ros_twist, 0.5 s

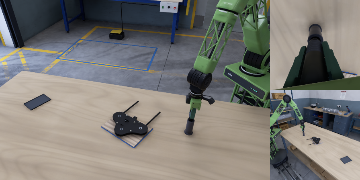R 707 181 126, 0 0 -100, 55 83 0, 30. Base. Camera 1352 837 923, -34 -74 -59, -91 42 0

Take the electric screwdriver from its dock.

twist: {linear: {x: -0.002, y: 0.000, z: 0.137}, angular: {x: 0.00, y: 0.00, z: 0.00}}
gripper: {position: 0.015}
cmd_vel: {linear: {x: 0.000, y: 0.000}, angular: {z: 0.000}}
